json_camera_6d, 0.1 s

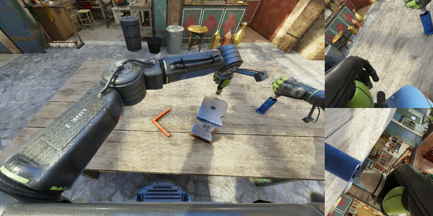R 609 -125 614, 24 -56 79, -97 -15 18, 0, tips 15 42 123, 21 49 125, 4 45 122, -12 47 122, -28 51 109. L 268 -82 535, 3 61 79, -59 65 -48, 11, tips 18 -29 107, 18 -66 108, 6 -43 74, -10 -40 66, -22 -40 59. Base. Head 0 50. Camera 558, 0 -64 -77
{"right": {"position": [0.609, -0.125, 0.614], "rotation": [-0.020, 0.813, 0.582, -0.971, -0.154, 0.182], "gripper": 0.000, "thumb": [0.015, 0.042, 0.123], "index": [0.021, 0.049, 0.125], "middle": [0.004, 0.045, 0.122], "ring": [-0.012, 0.047, 0.122], "little": [-0.028, 0.051, 0.109]}, "left": {"position": [0.268, -0.082, 0.535], "rotation": [0.807, 0.452, -0.380, -0.590, 0.649, -0.480], "gripper": 0.011, "thumb": [0.018, -0.029, 0.107], "index": [0.018, -0.066, 0.108], "middle": [0.006, -0.043, 0.074], "ring": [-0.010, -0.040, 0.066], "little": [-0.022, -0.040, 0.059]}, "base": [0.000, 0.000, 0.000], "head": [0.001, 0.872]}

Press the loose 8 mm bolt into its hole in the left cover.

{"right": {"position": [0.608, -0.125, 0.614], "rotation": [-0.021, 0.816, 0.577, -0.971, -0.153, 0.182], "gripper": 0.000, "thumb": [0.024, 0.066, 0.112], "index": [0.018, 0.022, 0.110], "middle": [0.005, 0.044, 0.121], "ring": [-0.012, 0.047, 0.122], "little": [-0.027, 0.051, 0.109]}, "left": {"position": [0.268, -0.082, 0.535], "rotation": [0.807, 0.452, -0.380, -0.590, 0.649, -0.480], "gripper": 0.011, "thumb": [0.018, -0.029, 0.107], "index": [0.018, -0.066, 0.108], "middle": [0.006, -0.043, 0.073], "ring": [-0.010, -0.040, 0.066], "little": [-0.022, -0.040, 0.058]}, "base": [0.000, 0.000, 0.000], "head": [0.001, 0.872]}
